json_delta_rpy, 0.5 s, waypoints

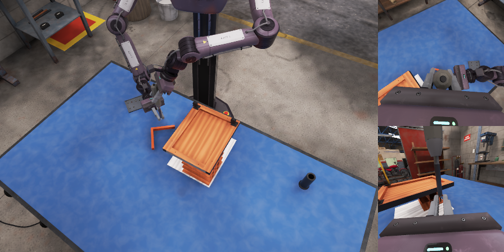R 526 -99 178, 75 66 -7, 66 -75 -1, 10. L 538 -103 342, 29 -50 -82, -87 -50 0, 30. Base. Camera 1208 247 1186, -54 -16 -83, -23 97 -4

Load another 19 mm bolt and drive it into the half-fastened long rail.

{"right": {"position": {"x": -17.1, "y": -14.4, "z": 0.0}, "rotation": {"roll": 0.1, "pitch": 0.5, "yaw": 0.1}, "grip": 0.10}, "left": {"position": {"x": 0.8, "y": 0.4, "z": 2.1}, "rotation": {"roll": -0.2, "pitch": 0.0, "yaw": -0.2}, "grip": 0.00}, "base": {"forward": 0.1, "left": -0.1, "turn_left": 0.0}}
